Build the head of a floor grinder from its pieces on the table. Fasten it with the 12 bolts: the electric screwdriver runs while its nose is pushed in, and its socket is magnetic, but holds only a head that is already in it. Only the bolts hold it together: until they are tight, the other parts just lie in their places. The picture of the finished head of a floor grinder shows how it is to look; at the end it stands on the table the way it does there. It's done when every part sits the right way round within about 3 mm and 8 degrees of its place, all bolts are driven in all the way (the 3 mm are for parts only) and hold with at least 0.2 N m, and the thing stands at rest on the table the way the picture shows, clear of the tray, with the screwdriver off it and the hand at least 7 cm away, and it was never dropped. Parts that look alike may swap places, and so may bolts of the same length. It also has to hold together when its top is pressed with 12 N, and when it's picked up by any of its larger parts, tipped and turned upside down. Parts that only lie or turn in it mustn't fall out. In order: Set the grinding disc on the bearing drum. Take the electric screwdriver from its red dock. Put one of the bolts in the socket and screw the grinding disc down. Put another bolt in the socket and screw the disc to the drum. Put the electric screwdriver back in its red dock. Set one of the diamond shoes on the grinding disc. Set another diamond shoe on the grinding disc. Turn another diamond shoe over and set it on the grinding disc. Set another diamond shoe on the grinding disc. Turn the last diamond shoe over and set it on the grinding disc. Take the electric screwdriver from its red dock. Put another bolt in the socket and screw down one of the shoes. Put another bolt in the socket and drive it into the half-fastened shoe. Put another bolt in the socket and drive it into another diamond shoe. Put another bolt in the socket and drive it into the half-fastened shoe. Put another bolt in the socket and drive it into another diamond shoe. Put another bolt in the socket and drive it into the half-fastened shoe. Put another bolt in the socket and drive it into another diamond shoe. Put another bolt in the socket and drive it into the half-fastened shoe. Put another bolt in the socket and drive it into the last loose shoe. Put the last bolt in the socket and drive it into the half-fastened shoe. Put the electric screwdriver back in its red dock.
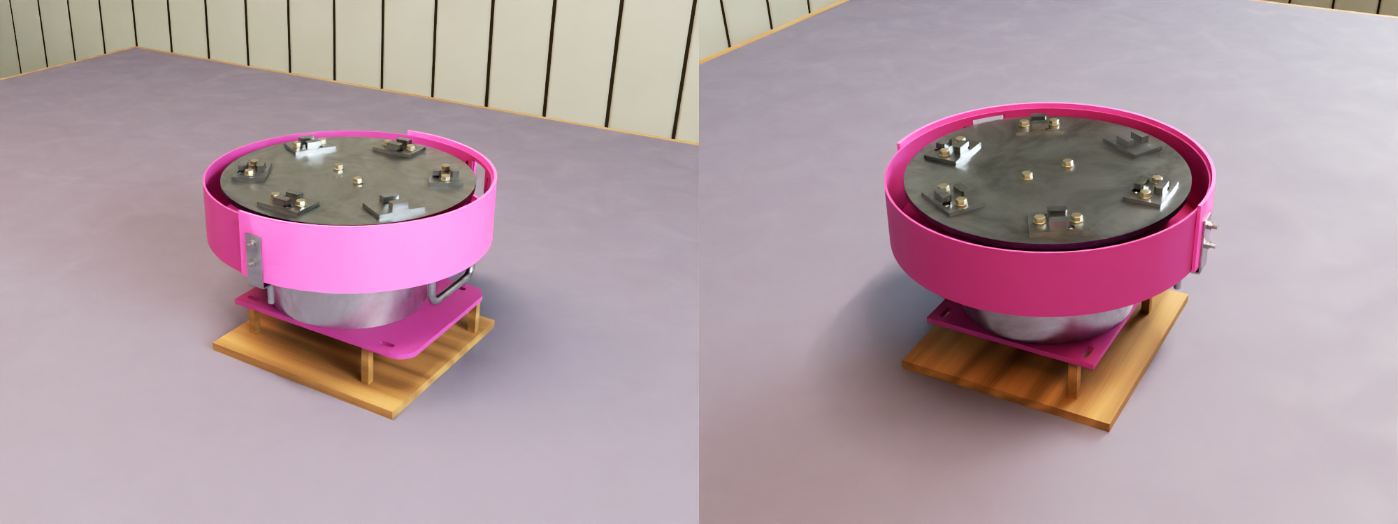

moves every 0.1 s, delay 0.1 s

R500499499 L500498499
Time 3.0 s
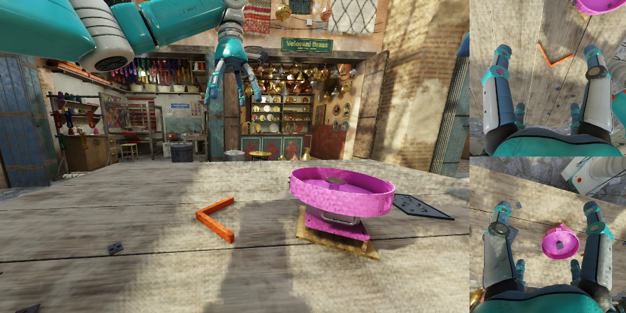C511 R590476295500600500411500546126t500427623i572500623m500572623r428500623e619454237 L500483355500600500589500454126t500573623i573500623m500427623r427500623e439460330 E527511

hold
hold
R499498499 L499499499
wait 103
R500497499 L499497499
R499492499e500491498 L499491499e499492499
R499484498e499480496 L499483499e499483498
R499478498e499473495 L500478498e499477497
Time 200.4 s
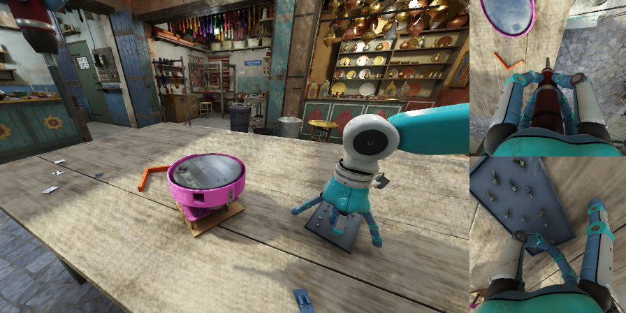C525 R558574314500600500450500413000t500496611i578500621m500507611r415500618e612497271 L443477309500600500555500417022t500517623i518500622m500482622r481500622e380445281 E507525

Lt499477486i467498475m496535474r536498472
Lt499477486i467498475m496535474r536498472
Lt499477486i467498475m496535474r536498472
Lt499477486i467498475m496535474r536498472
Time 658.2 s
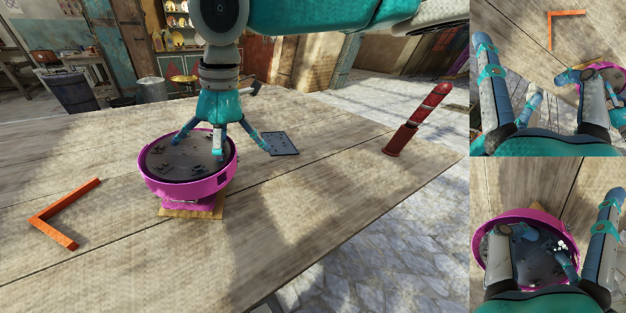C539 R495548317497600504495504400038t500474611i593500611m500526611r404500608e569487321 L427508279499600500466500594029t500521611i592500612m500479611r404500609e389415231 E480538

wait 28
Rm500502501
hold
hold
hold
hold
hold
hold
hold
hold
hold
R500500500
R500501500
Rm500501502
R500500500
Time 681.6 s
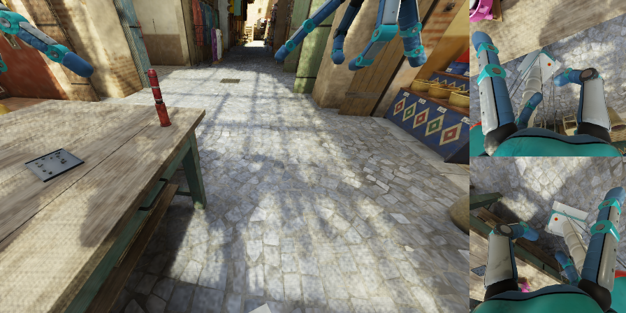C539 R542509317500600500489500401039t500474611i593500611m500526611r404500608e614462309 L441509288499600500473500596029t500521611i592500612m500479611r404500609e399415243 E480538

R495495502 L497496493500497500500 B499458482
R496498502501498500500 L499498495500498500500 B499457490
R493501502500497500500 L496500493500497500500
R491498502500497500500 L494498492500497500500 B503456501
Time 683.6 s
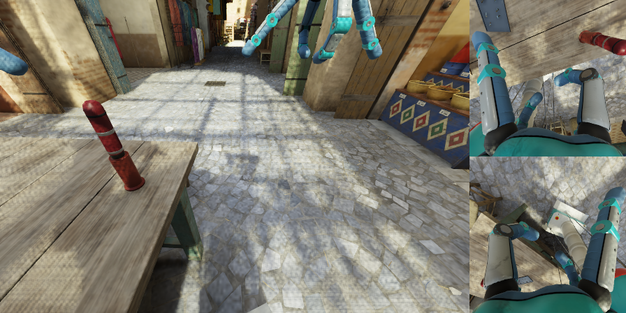C539 R531508320500600500499500400039t500474611i593500611m500526611r404500608e604463312 L433508279499600500463500593029t500521611i592500612m500479611r404500609e394413231 E480538

R498498496 L499498496 B551471523
R498498498 L498499498 B543472523
R499498497 L498498497 B537472523
R499498497 B529473523
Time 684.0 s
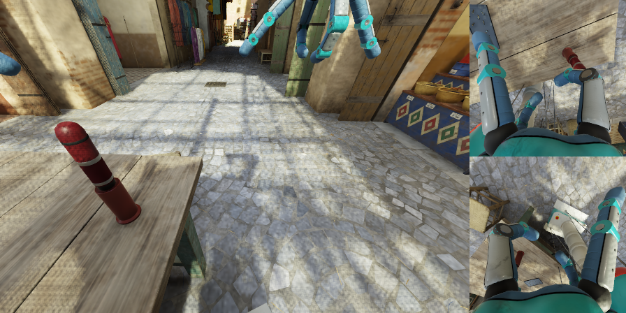C539 R530508320500600500499500400039t500474611i593500611m500526611r404500608e602463314 L432508279499600500463500593029t500521611i592500612m500479611r404500609e393414231 E480538

R498499497 L499498497 B520473523
R499498497 B511473523
L499498497 B504473525
R497498498500499500500 L498498495500499500500 B499473533
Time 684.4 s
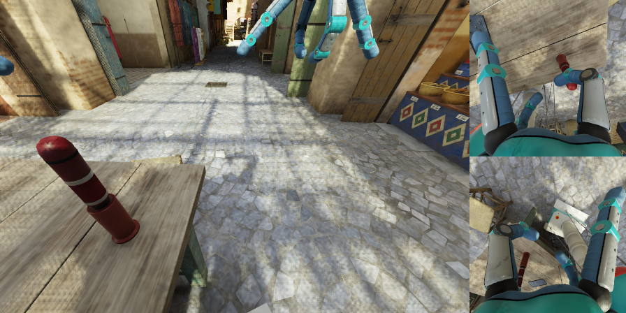C539 R529508319500600500499500400039t500474611i593500611m500526611r404500608e602463315 L431508278499600500463500593029t500521611i592500612m500479611r404500609e392414233 E480538

R492498498500498500500 L495499492500498500500 B497475537
R490499499500498500500 L493499492500498500500 B497476539
R490499500500498500500 L493499494500498500500 B497478550
R486499500500497500500 L490499490500497500500 B497479561
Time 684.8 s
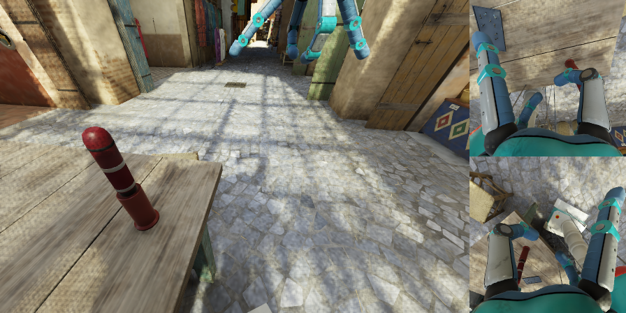C539 R526508319500600500502500400039t500474611i593500611m500526611r404500608e600463316 L429508276499600500460500592029t500521611i592500612m500479611r404500609e390414233 E480538

R483498499501496500500 L488498487500496500500 B497481563
R487498499 L491498490 B496484560
R494499498 L496498496 B497486555
R501499497500501500500 L499498502500501500500 B498489543
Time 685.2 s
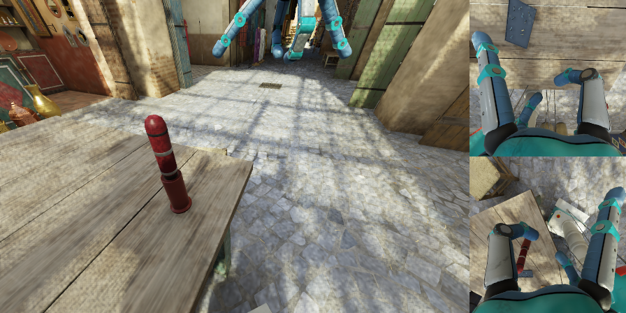C539 R520508319500600501506501400039t500474611i593500611m500526611r404500608e594464319 L425508272499600500457500590029t500521611i592500612m500479611r404500609e387414228 E480538

R507499498500503500500 L501499508500503500500 B499490537
R509498497500504500500 L504499510500504500500 B499492524
R514498496500504501500 L508498512500505500500
R518498495500505501500 L510498512500505500500
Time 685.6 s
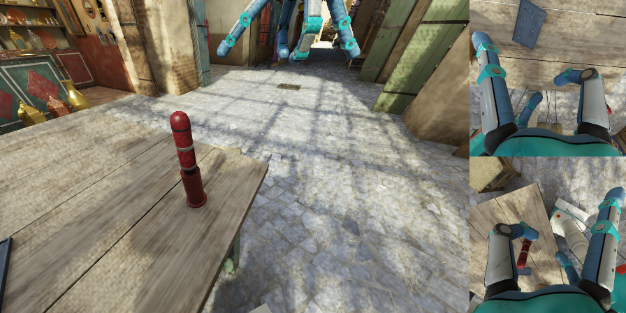C539 R522508318500600501502501400039t500474611i593500611m500526611r404500608e594464319 L426508275500600500461500592029t500521611i592500612m500479611r404500609e387415227 E480538

R515498496500505500500 L509498510500504500500
R508499498 L505499507
R504498499 L502499503501501500500
R502498498500501500500 L501498500501501500500
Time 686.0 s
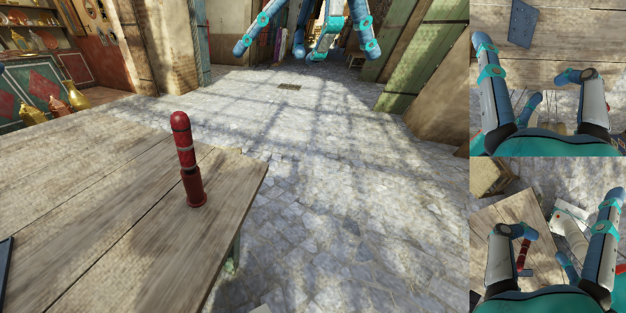C539 R528508317500600501496501400039t500474611i593500611m500526611r404500608e600463317 L428508280499600499465500594029t500521611i592500612m500479611r404500609e390415232 E480538

L501498499
hold
hold
hold
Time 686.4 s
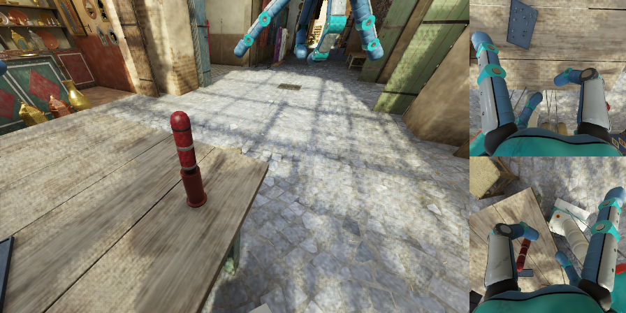C539 R528508316500600501495501400039t500474611i593500611m500526611r404500608e600463317 L429508280499600500466500594029t500521611i592500612m500479611r404500609e390415232 E480538

B500500500
Lm500499500
Lt500506505i501500499m500494505r503500503
Lt500522513i493500505m500478513r510500508
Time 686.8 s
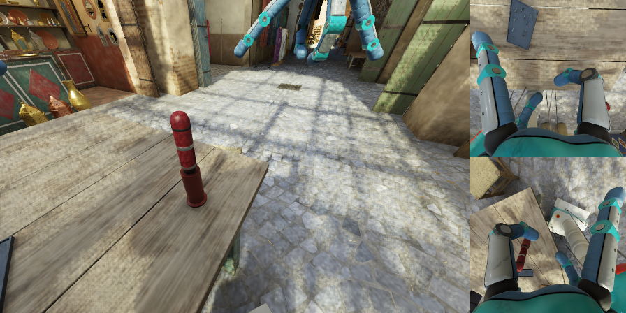C539 R528508316500600501495501400039t500474611i593500611m500526611r404500608e600463317 L429508280499600500466500594029t500522611i592500612m500479612r404500609e390415232 E480538

Lt500536513i485500509m500464513r518500512
Lt500540507i483500509m500458507r521500512
Lt500531500i488500505
Lt500519498i495500501m500480498
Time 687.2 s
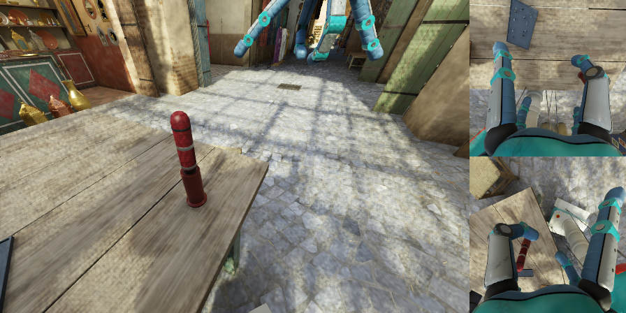C539 R528508316500600501495501400039t500474611i593500611m500526611r404500608e600463317 L429508280499600500466500594105t500560625i575500623m500441626r422500621e390415232 E480538

Lm500490498
hold
hold
hold
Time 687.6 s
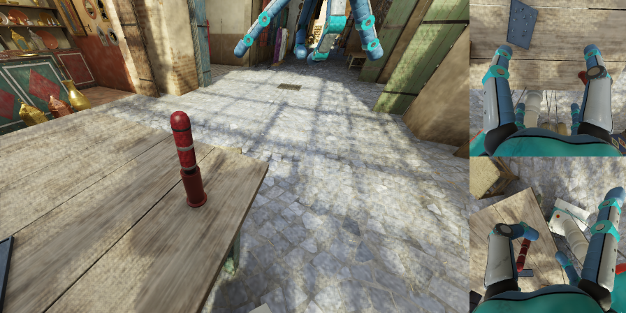C539 R528508316500600501495501400039t500474611i593500611m500526611r404500608e600463317 L429508280499600500466500594126t500573623i572500623m500428623r427500623e390415232 E480538

hold
hold
hold
hold
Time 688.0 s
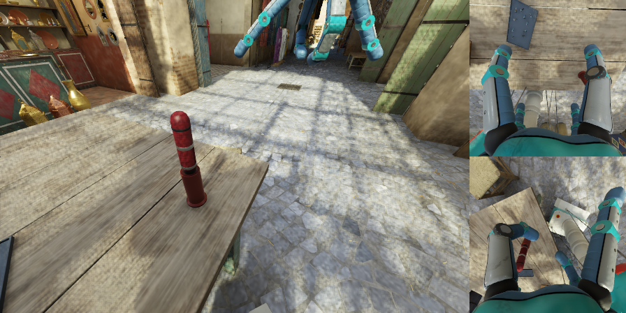C539 R528508316500600501495501400039t500474611i593500611m500526611r404500608e600463317 L429508280499600500466500594126t500573623i572500623m500427623r427500623e390415232 E480538

hold
hold
hold
hold
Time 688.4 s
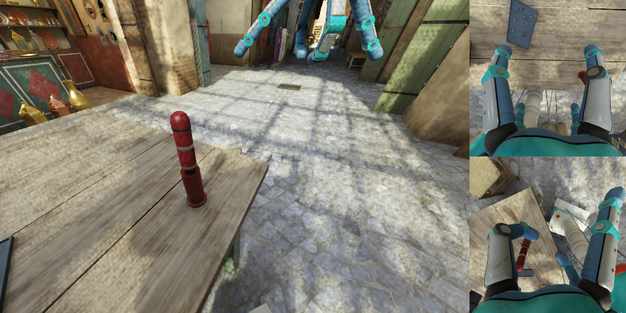C539 R528508316500600501495501400039t500474611i593500611m500526611r404500608e600463317 L429508280499600500466500594126t500573623i572500623m500427623r427500623e390415232 E480538

hold
L501498500t500499500i499500500m500501500r501500500
R501495499 L504495502
R502492500 L511493505t500495500i495500500m500505500r505500500
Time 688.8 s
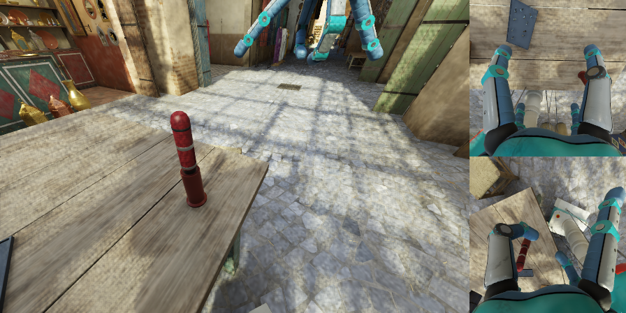C539 R528508316500600501495501400039t500474611i593500611m500526611r404500608e600463317 L429508280499600500466500594126t500573623i572500623m500428623r428500623e390415232 E480538

R506491501 L521494509t500496501i494500502m500505502r506500502
R511493502 L531498514t500495502i492500503m500508503r509500503
R516497505 L541502519t500495501i492500502m500508502r509500502
R520500506 L546506522i494500501m500506501r506500501
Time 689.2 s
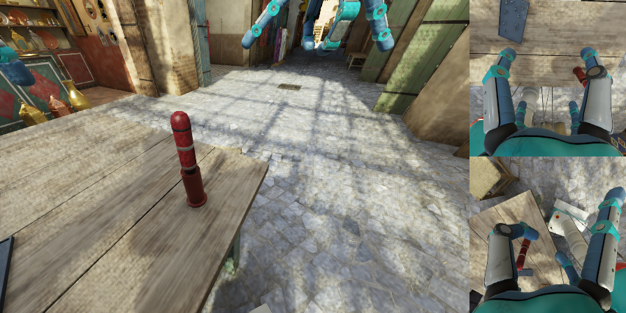C539 R531505317500600501495501400039t500474611i593500611m500526611r404500608e602462316 L440507285499600500466500594121t500568625i565500625m500434625r435500625e396414239 E480538

R522501506 L546507523t500497500i496500500m500504500r504500500
R523501506 L546508522i498500500e539508531
R522502505 L546508522t500498500i497500500m500503500r503500500
R522502506 L547508522t500498500
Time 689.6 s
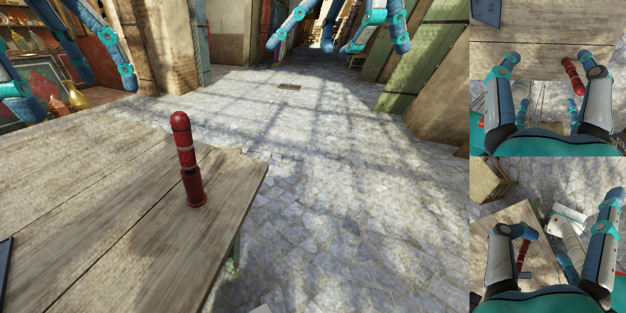C539 R541507321500600501495501400039t500474611i593500611m500526611r404500608e611461311 L460511296499600500466500594111t500564625i560500626m500440626r440500625e412417254 E480538

R521502507 L544507520t500497500i496500500m500503500r503500500
R517501506 L538505516t500497499i497500499m500503499r503500499
R512499504 L527502512t500497499i497500499m500503499r504500499
R508498502 L515500508t500496499i497500499m500504499r504500499
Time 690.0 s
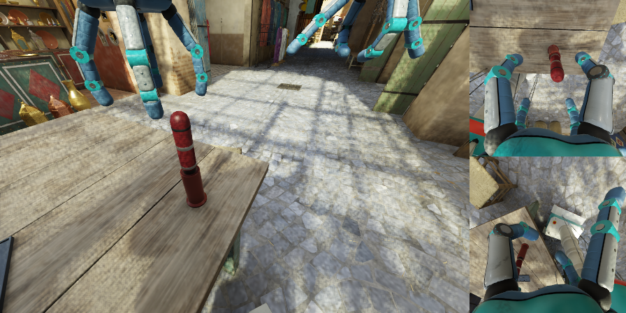C539 R549508323500600501496501400039t500474611i593500611m500526611r404500608e619460305 L478514304499600500466500594103t500560625i556500625m500443625r444500625e428424263 E480538

L506499503t500495499i496500499m500504499r504500499
L501499500t500495500i495500500m500505500r505500500
Lt500495500i495500500m500505500r505500500
Lt500495500i494500499m500505499r506500500
